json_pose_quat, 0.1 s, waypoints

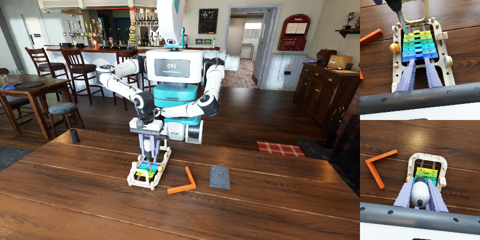R 512 -19 158, 0 0 -100, -1 -100 0, 34. L 420 -46 44, 64 0 -77, 0 -100 0, 25. Base. Camera 1101 245 644, -88 -18 -45, -20 98 1
{"right": {"position": [0.512, -0.019, 0.158], "rotation": [0.001, 1.000, -0.003, -0.001], "gripper": 0.034}, "left": {"position": [0.420, -0.046, 0.044], "rotation": [0.001, 0.940, 0.000, 0.343], "gripper": 0.025}, "base": [0.000, 0.000, 0.000]}

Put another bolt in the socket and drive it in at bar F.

{"right": {"position": [0.511, -0.019, 0.157], "rotation": [0.000, 1.000, -0.008, -0.004], "gripper": 0.024}, "left": {"position": [0.420, -0.046, 0.042], "rotation": [0.001, 0.940, 0.000, 0.341]}}
